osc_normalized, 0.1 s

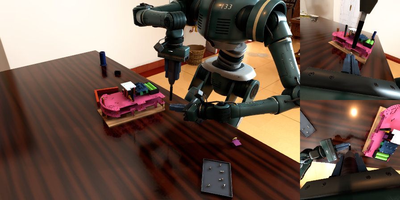R 436 77 242, 0 0 -100, 34 -94 0, 31. L 436 90 99, 33 -92 -21, -94 -34 0, 2. Base. Camera 1031 685 634, -53 -67 -51, -78 62 0

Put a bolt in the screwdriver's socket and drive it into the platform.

[0.002, 0.003, -0.025, 0.000, 0.000, 0.000, 1.00, 0.000, 0.000, 0.000, 0.000, 0.000, 0.000, 1.00, 0.000, 0.000, 0.000]
